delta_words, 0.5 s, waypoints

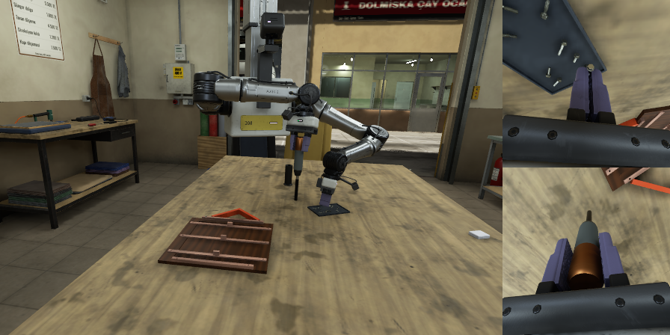R 166 174 957, -11 98 -17, -86 -1 50, 30. L 309 426 1102, -18 98 -11, -34 -17 -93, 2. Base. Camera 1235, 1 25 97, 100 -2 0

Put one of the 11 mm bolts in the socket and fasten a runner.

R down 5 cw 1 close 30 L left 54 up 14 near 97 tipnear 26 cw 22 tipright 11 close 2 B500500500
